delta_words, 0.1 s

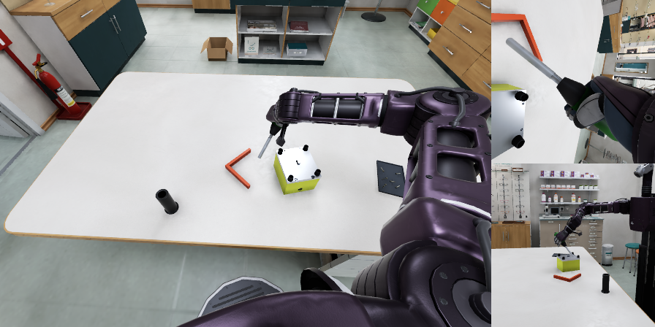R 125 463 495, 53 78 33, -70 18 69, 0, tips 14 36 100, 18 40 104, 4 30 101, -10 38 102, -23 39 91. Base. Head -18 54. Camera 1418, 0 81 59, 100 0 0

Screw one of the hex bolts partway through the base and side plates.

R right 45 down 7 near 10 tipnear 5 cw 10 tipleft 3t502524488i496472481m501495496r500501500l501497499 B500500500
